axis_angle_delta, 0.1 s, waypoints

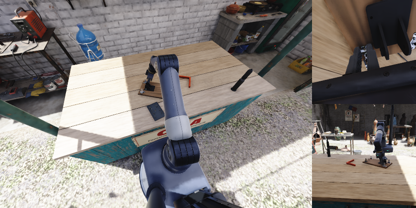R 709 -25 799, 14 26 -96, -87 49 0, 13. Base. Camera 10 131 1469, 54 -18 -82, -31 -95 0

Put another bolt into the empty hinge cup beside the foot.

position: 0.0 0.0 0.6; rotation: -0.76 0.54 -0.35 0.4
base: 0.0 0.0 0.0
